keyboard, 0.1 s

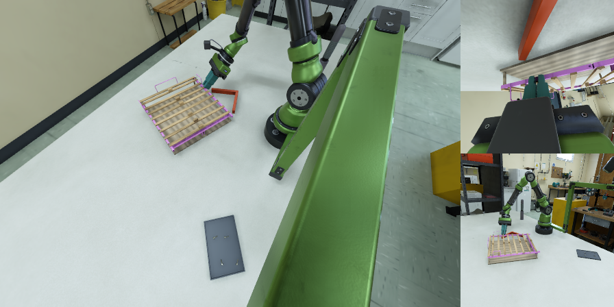R -106 466 607, -63 73 -25, 38 1 -93, 6. Camera 528, 0 88 47, 100 0 0

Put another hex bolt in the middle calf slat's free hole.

> z5
